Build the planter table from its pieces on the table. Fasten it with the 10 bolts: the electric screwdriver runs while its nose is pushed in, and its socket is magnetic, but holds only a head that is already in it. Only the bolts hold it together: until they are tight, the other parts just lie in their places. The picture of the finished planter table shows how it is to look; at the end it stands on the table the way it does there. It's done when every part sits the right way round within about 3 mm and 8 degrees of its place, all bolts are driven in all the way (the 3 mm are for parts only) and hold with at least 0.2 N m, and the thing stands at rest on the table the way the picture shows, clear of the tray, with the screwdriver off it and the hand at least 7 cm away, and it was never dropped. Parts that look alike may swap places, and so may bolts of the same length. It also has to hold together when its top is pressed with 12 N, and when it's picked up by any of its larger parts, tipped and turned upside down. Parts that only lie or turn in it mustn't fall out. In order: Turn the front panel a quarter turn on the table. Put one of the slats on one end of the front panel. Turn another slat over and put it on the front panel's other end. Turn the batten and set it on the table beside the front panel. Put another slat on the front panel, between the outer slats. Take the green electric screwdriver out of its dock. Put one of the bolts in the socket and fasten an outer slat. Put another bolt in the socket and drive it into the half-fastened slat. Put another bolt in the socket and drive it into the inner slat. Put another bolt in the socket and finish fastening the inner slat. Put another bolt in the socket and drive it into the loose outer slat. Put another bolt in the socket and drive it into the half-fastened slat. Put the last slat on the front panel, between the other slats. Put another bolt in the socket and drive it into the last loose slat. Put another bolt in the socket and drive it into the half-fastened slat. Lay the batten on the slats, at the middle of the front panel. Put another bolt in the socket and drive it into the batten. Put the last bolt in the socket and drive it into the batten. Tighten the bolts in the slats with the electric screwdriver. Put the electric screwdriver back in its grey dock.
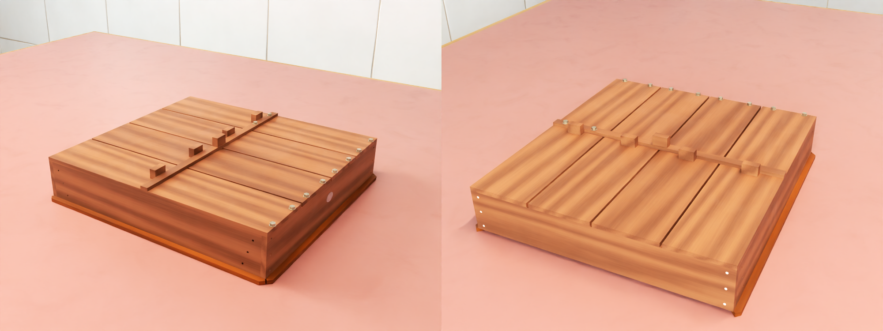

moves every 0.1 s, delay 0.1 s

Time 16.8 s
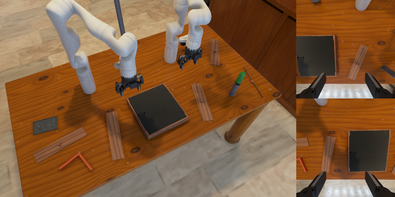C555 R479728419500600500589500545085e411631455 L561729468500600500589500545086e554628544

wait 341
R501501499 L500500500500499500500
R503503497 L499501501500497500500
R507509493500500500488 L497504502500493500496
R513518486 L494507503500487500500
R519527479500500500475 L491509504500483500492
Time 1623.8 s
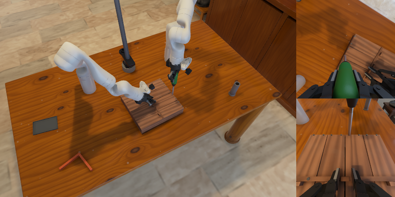C555 R510783446555577532550500413028e420658411 L541749461502600500445501417037e563632527

L500494500
L501493499
L503494495
L506495490
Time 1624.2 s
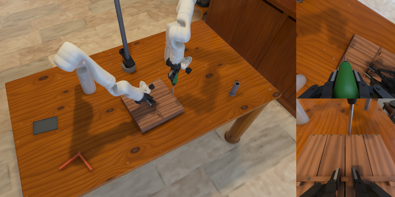C555 R510783446555577532550500413028e420658411 L541747461502600500445501417037e563632528

L510498485
L510500483
L508502486
L505503491
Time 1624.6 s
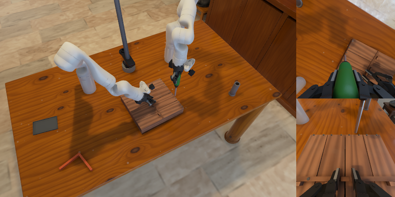C555 R510783446555577532550500413028e420658411 L545746455502600500445501417037e565634524

L502503495
L500502499
hold
L500499500
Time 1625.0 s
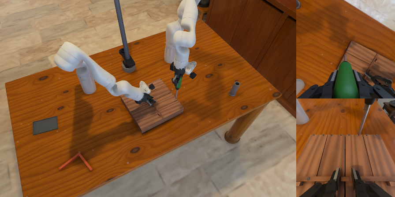C555 R510783446555577532550500413028e420658411 L546748453502600500445501417037e566635521

hold
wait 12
L500499499
hold
hold
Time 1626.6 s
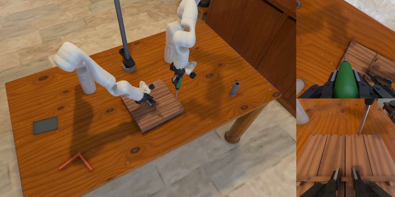C555 R510783446555577532550500413028e420658411 L546748453502600500445501417037e566635521

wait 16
L500500500
hold
L500501500
L500501499
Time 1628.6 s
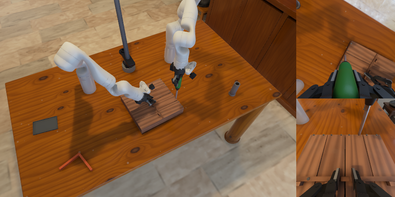C555 R510783446555577532550500413028e420658411 L546748453502600500445501417037e566635521

L500501500
L500504500
L500510500
hold
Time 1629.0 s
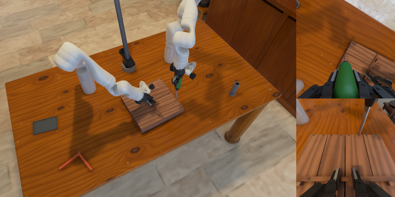C555 R510783446555577532550500413028e420658411 L546749453502600500445502417037e566635520

L500503500
L499498500
L499498500
L500498501
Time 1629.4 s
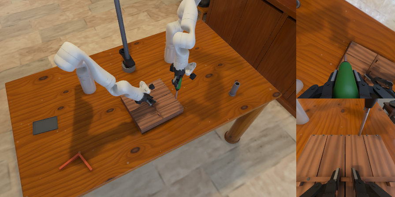C555 R510783446555577532550500413028e420658411 L546749452503600501445502416037e566635520

hold
hold
hold
hold
hold
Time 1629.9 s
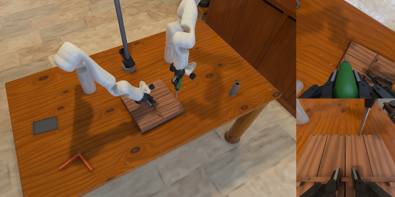C555 R510783446555577532550500413028e420658411 L546749453502600500445501417037e566635520

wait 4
L500500500
L500505500
L500509500
L500505501
L499499501
L499497501
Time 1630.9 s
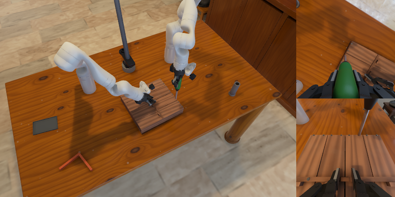C555 R510783446555577532550500413028e420658411 L546750452502600500446502416037e566635520

L500497501
L500497500
hold
hold
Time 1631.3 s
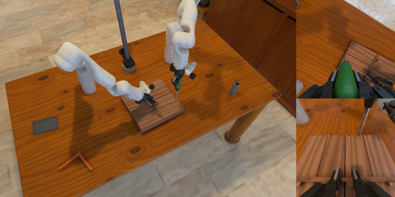C555 R510783446555577532550500413028e420658411 L546749453502600500445501417037e566635521

hold
hold
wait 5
L499500500
L499505500
